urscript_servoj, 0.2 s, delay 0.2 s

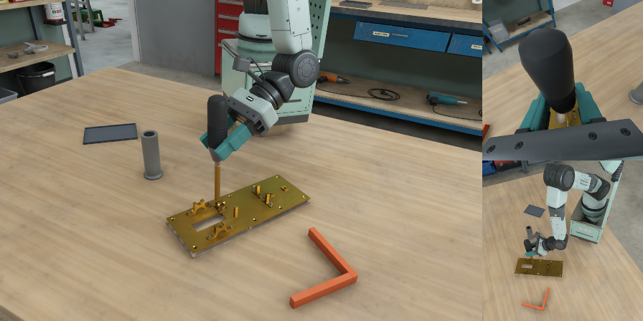R joints -64 48 16 126 -116 64 -15, 253 393 170, 80 26 -54, 32 -95 2, 41. Camera 400 960 506, -28 -80 -53, -95 31 4
servoj([-1.1243, 0.8326, 0.2833, 2.1969, -2.0276, 1.1176, -0.2694])
rq_move(143)

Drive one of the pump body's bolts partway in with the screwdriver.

servoj([-1.1429, 0.8448, 0.2950, 2.1368, -1.8861, 1.1367, -0.3041])
rq_move(251)
